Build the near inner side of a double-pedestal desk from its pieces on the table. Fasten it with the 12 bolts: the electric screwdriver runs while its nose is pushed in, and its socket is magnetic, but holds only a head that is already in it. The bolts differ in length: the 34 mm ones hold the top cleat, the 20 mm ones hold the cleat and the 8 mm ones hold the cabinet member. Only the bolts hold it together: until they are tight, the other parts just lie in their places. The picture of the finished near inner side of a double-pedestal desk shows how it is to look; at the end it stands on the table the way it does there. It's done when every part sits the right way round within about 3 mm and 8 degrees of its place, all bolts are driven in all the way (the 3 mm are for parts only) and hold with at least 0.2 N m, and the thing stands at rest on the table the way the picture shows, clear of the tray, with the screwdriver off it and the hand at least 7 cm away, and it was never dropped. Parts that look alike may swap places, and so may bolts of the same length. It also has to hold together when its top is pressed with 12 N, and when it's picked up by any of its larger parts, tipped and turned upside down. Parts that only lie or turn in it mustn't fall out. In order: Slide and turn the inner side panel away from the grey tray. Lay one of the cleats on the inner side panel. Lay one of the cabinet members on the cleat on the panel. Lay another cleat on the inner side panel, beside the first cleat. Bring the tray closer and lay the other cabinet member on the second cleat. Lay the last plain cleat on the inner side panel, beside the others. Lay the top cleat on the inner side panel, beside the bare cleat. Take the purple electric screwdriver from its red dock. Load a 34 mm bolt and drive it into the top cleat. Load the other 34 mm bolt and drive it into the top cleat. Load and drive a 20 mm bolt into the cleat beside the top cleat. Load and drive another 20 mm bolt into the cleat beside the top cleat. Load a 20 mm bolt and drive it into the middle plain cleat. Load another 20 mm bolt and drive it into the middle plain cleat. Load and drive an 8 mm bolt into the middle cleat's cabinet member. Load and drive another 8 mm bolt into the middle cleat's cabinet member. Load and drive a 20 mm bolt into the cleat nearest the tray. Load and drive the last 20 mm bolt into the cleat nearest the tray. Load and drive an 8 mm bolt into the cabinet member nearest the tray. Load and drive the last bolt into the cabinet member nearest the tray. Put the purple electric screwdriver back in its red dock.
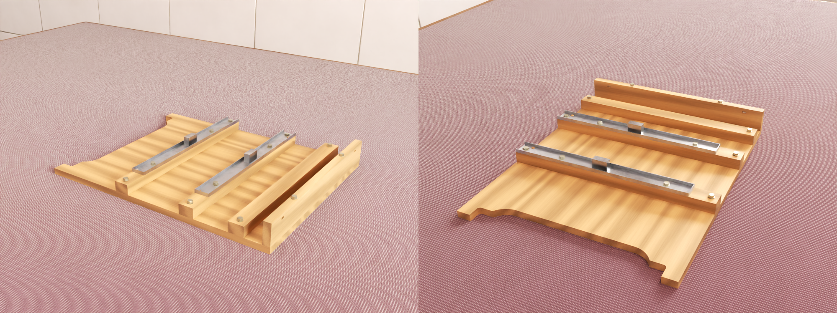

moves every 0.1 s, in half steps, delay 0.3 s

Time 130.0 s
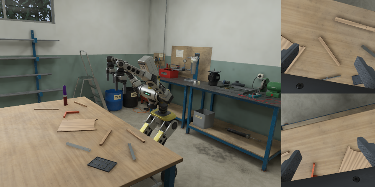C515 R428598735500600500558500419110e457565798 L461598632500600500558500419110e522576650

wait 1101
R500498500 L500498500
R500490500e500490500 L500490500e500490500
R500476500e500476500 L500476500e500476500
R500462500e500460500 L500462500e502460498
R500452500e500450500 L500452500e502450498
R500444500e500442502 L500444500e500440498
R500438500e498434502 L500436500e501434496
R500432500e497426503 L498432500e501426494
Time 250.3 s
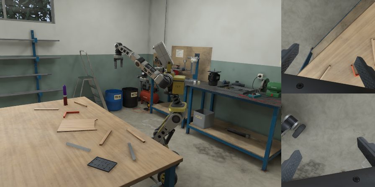C515 R515638848500600500436500577110e580584880 L448563760500600502460502408110e502543725

R471500481500492500500 L498500463500492500500e489492440
R483498484 L502498472500494500500
R492500492500496500500 L501500486e491504477
R495502497500498500500 L499500494e485514484
R498500500
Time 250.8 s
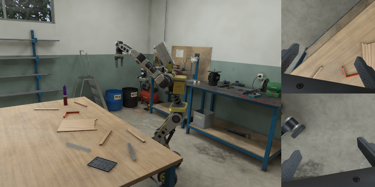C515 R511637844500600501432500574110e575582878 L448563750500600500467500406110e500540712

hold
hold
hold
hold
hold
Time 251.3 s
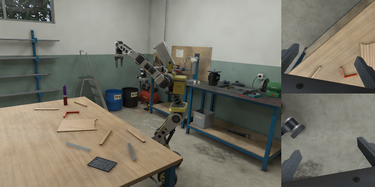C515 R511638843500600501432500573110e574582878 L448563750500600500467500406110e498542710

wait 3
B505500501
R498500500 L500500498 B514500502
R496502499 L497502497 B525500503
R494502499 L495502497 B535500504
R495502497500498500500 L497502497500498500500 B544500505
L499502496 B552500506
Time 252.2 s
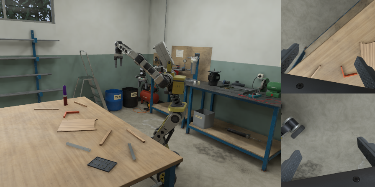C515 R505637845500600501431500573110e568582880 L443563750500600500468500405110e493542711

R496500499 L499502496 B558500507
R496500499 L499500496 B563501507
R497500497 B566501508
L498500498 B568501508
R498500500 B569500508
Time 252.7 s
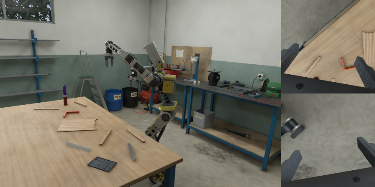C515 R476637851500600501429499571110e538582888 L416563755500600500471500404110e467542716

B569500508
R500500500500498500500 B566500508
B561501508
R502500500500500500500 B555501507
B549500506
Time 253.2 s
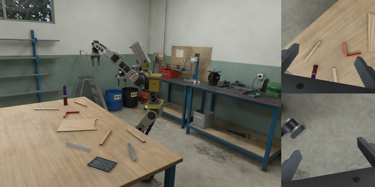C515 R437638859500600501427500568110e498582898 L381564761500600500473500404110e434542724

R503500503 L501500504 B541500505
B532500504
R506498501500502500500 L503498505 B522500502
R506498501 B511500501
R505498503 L503498505500502500500
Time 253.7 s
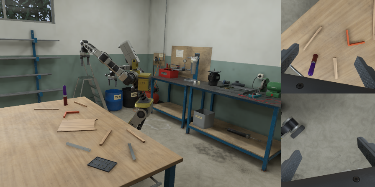C515 R412638864500600500425500567110e472582904 L357564765500600500475500403110e411542729

L503498503
R504500501 L501500504
hold
hold
hold
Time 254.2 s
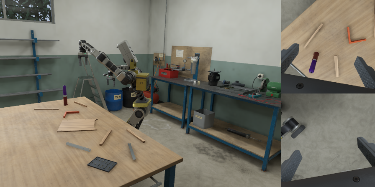C515 R410637865500600500426500567110e470582905 L355563766500600500475500403110e408542731

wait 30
L498502498500498500500
L498508489500492502500
L497518479500482502500
L493528468501472504500
L488540454501460506500
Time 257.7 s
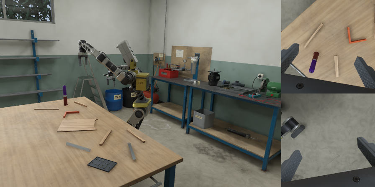C515 R410638865500600500426500567110e470582905 L354564766500600500476500403110e408542731

L485552439500448508500
L485562429502438509500
L486566423504434509500
L485568421506434510500e520514418
L483570420506432512500e515526423
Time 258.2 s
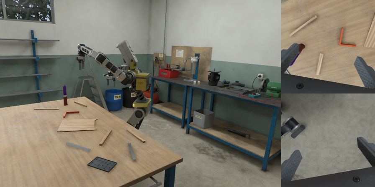C515 R410638865500600500426500567110e470582905 L351576752494600499518500402110e409543711

L483568420506432512500e509540424
L481568420508432510500e506548428
L483566420510434510500e511550433
L485564421510434512500e514554436
L485566421510432512500
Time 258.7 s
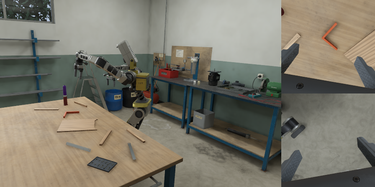C515 R410638865500600500426500567110e470582905 L347595731485599498572509431110e413551690

L481568420512432511500e516556446
L481570420514434511500
L481568422515434514500
L483566422515436514500e523552462
L483566422518436512500
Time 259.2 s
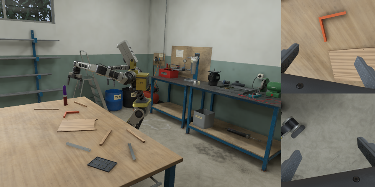C515 R410638865500600500426500567110e470582905 L342613710476597496596523487110e417566675

L485568421520434513500
L487566421519436515500
L487564421519436515500
L483564422522436513500
L480566424524438513500
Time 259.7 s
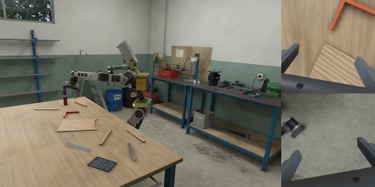C515 R410638865500600500426500567110e470582905 L338631688467594495582531547110e424578666

L481568422524438513500
L483566420525438516500
L483566420525438516500
L483566422526440514500
L481564428526446514500
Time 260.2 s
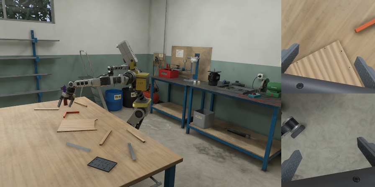C515 R410638865500600500426500567110e470582905 L333648667459591493537523590110e426585663

L483562439524454513500
L488558452518464510500
L491552467513474507500
L494542480507484506500
L496530491
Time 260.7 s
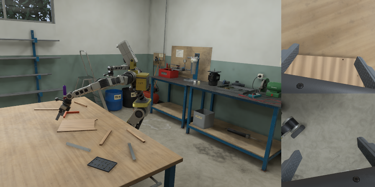C515 R410638865500600500426500567110e470582905 L329666649452588492490504599110e422591666

L498518498500498500500
L498510500
L500504500500500500500
hold
L500500500
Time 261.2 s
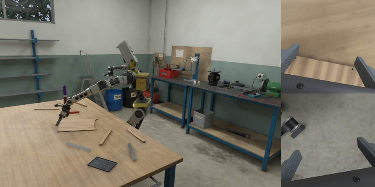C515 R410638865500600500426500567110e470582905 L328673647451587491482500598110e419595668

hold
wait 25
L500502500
L498506500
L498512500
L498516500
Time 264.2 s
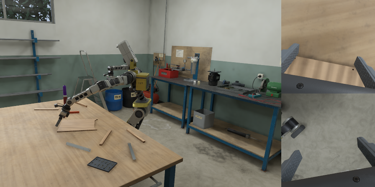C515 R410638865500600500426500567110e470582905 L328673647451587491482500598110e418595668

L500518500
L500516500
L506512499
L514506501
L528502504
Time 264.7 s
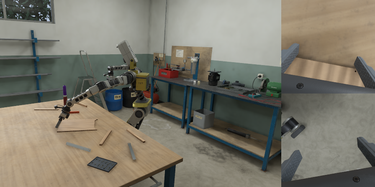C515 R410638865500600500426500567110e470582905 L328677647451587491482500598110e417598670

L543502508
L557506509
L564508508
L560512505
L544512504
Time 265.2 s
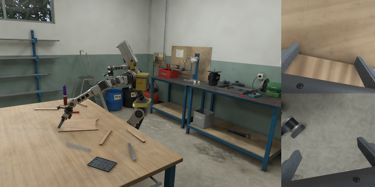C515 R410638865500600500426500567110e470582905 L334677648449586491483500599110e424594664

L526510502
L515508499
L506506499
L502504498
hold
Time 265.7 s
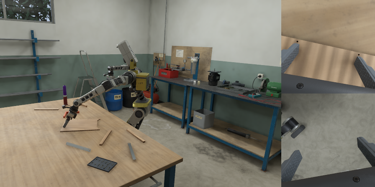C515 R410638865500600500426500567110e470582905 L342677649450586491483500598110e432593660

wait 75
L500500498
L500494498
L500482498
L502470498502496498500
L506464491503488497500
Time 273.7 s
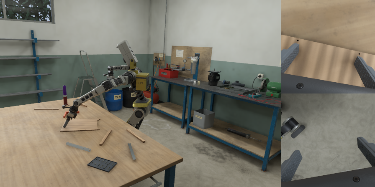C515 R410638865500600500426500567110e470582905 L343676649451587491482500598110e432592660

L510464484503476495500
L514468474504464493500
L522478466506452491500
L526488459506440491500
L529496453504432491500
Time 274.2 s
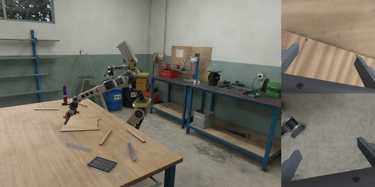C515 R410638865500600500426500567110e470582905 L345668646456589486466499594110e436591658

L530500449502428492500
L531502445499426494500
L530502447497426495500
L530500447494426499500
L529500451489430502500
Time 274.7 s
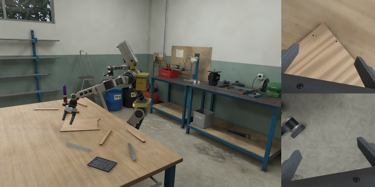C515 R410638865500600500426500567110e470582905 L352666634475592470422499562110e434591659

L527504455487436501500
L523510462489444502500
L521516472489456502500
L517520481491470502500
L508522490496482501500
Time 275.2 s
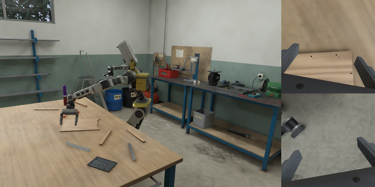C515 R410638865500600500426500567110e470582905 L360667621502589454400501499110e424592664

L503522495498492502500
L500518498
L500510500500500500500
L500504500
hold
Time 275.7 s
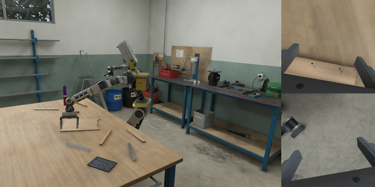C515 R410638865500600500426500567110e470582905 L362673618508587451401500483110e420596667

hold
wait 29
L500502500
L500506500
L500510500
L500516500
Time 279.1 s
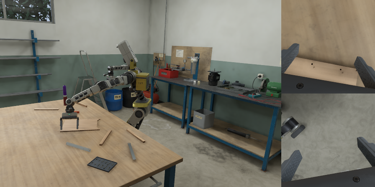C515 R410638865500600500426500567110e470582905 L362673618508587451401500483110e419596668

L498518500
L500516502
L496512509500502500500
L492508519500504500500
L487504532500510500500e496488501
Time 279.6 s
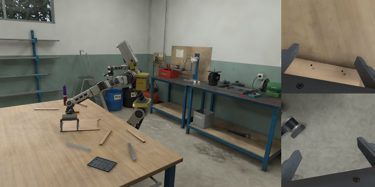C515 R410638865500600500426500567110e470582905 L362677618509587451402500483110e418598669

L479502549500516500500
L471504567502522498500e503492495
L466506577504526499500
L466508580506528499500
R498498502 L465510591506528499500
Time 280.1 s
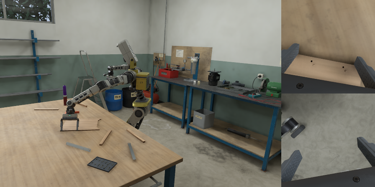C515 R410638865500600501426500567110e470582905 L359677625504585448400500491110e418596669

L469508591504528499500
R498502500 L477510593504526499500
L481510592504526499500
L487510587506526499500
L491510584506526499500
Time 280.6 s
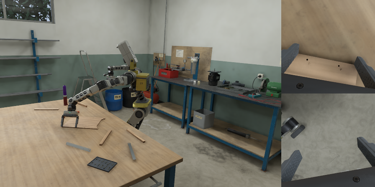C515 R410638865500600500426500567110e470583905 L353677642493585448401500514110e419594668

L496512589509526496500
L502514584507524495500
L504510591508522500500
L508510584508520502500e500494502
Re500496500 L511510578506520501500
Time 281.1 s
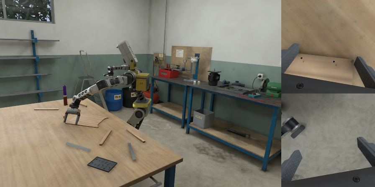C515 R410638865500600500426500567110e470583905 L351677661483585451407502537110e419593668

L512508576505522503500e498496502
L515510577506522501500
L516510573508522502500
L522510575506522501500
L525512573506522501500
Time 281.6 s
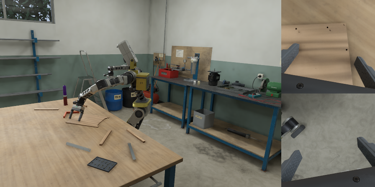C515 R410638865500600500426500567110e470582905 L353677680473586456417502555110e418592669

L529512572506522501500
L531512571506522501500e495500505
Re500506500 L536512569506520501500
L537512566506520499500e492502506
L534512551505516497500
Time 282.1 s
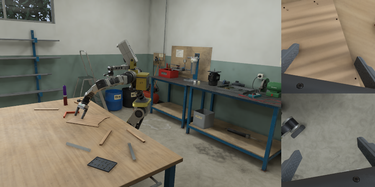C515 R410638865500600500426500567110e470581905 L359677696464586463431502572110e417592669

L531510538505514495500
L525510524505508497500
L518510512503504497500
L509508506
L503506503
